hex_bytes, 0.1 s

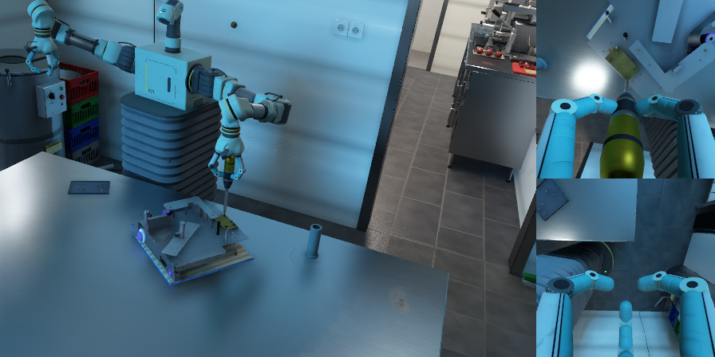R -819 676 2047, 0 100 0, -65 0 76, 36, tips 0 -26 133, 23 13 133, -22 13 133. L -43 797 1543, 3 100 -1, -93 2 -35, 28, tips 0 21 131, 18 -10 132, -20 -11 132. Base. Camera 1025, 5 46 89, 99 -11 0

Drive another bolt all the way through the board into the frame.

800800800800800800BF18008008008008008008008008008027FF80F800800800E89800800800800800800800800800800800800
